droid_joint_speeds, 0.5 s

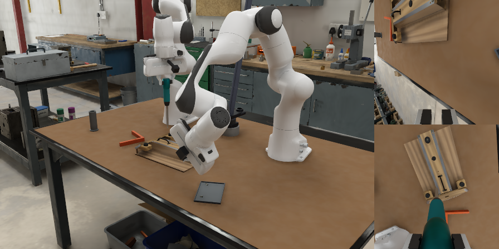R joints 42 -22 0 143 2 57 -34, 375 -71 333, 2 5 -100, 97 -26 0, 34. L joints 28 25 -29 123 65 65 -43, 586 244 134, -9 -69 -71, -7 72 -69, 12. Camera 1456 1135 686, -67 -67 -33, -70 71 -1

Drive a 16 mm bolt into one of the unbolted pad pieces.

[0.00, -0.33, 0.01, 0.43, 0.01, -0.10, 0.00, 1.00, 0.24, -0.11, -0.16, 0.13, -0.62, -0.58, -0.84, 0.85]
